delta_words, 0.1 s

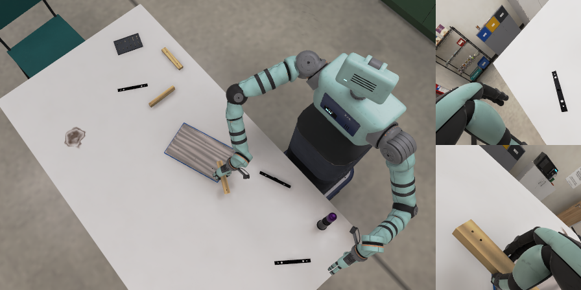R -59 1849 517, 0 100 -1, -97 0 -24, 24, tips 13 21 104, 18 57 105, 3 57 105. L 413 1697 112, 0 100 0, 77 0 64, 81, tips 13 10 103, 18 -89 104, 3 -90 105. Base. Camera 1909, -4 94 34, 100 5 0

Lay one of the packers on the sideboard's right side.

R left 39 up 1 away 33 cw 7 close 15t501507499i500495499m500497499 Lt500500500i500500500m500500500 B500500500
